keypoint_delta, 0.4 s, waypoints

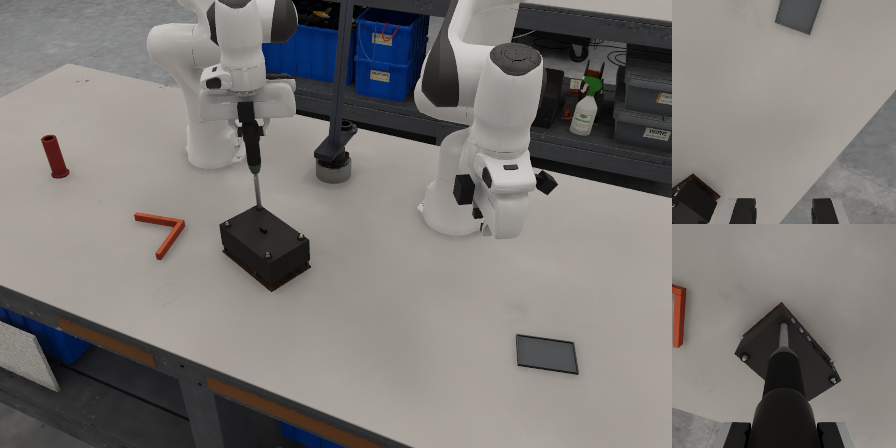R -181 646 1128, 2 100 -4, 100 -2 6, 37. L 246 606 772, 0 100 0, 12 0 -99, 32. Camera 1697, 0 63 78, 100 -1 0

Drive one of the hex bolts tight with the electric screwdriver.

R503505463534498529461500525 L500500500500500500501500500
